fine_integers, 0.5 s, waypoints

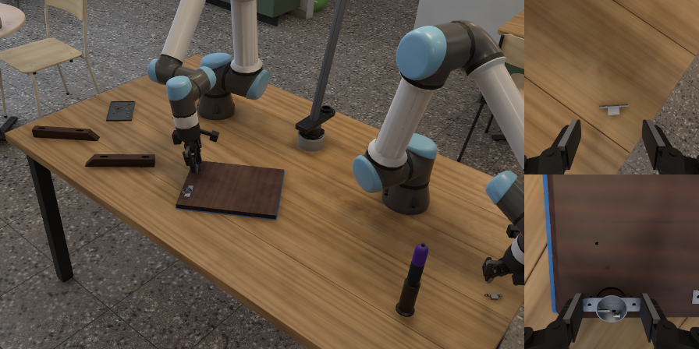R 415 -172 806, -8 14 -99, 84 54 1, 56. L 291 803 853, -29 -20 -94, -58 82 0, 63. Camera 1465 943 1866, -63 -50 -59, -64 77 4
41453,-17180,80552,-14398,-26302,-1326,5620,29117,80317,85277,8476,-26625,1489,6274

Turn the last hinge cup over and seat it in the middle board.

41236,-16809,80063,-15025,-27447,-291,4724,29111,80327,85281,8477,-26624,1488,6273
